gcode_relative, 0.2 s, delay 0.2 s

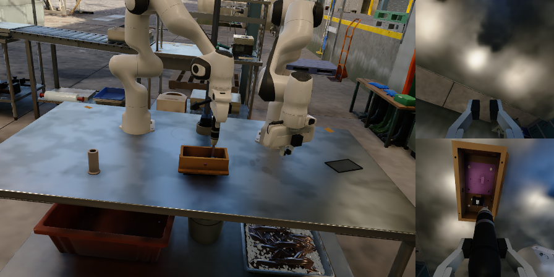R 386 54 971, 1 0 -100, -98 -19 -1, 34. L 559 317 950, 0 0 -100, -50 87 0, 14. Camera 1668 50 1460, -91 -2 -40, -6 99 9

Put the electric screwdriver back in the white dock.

T1 G91 G1 X-0.4 Y0.1 Z2.2 A0.0 B0.0 C0.0 S24.4
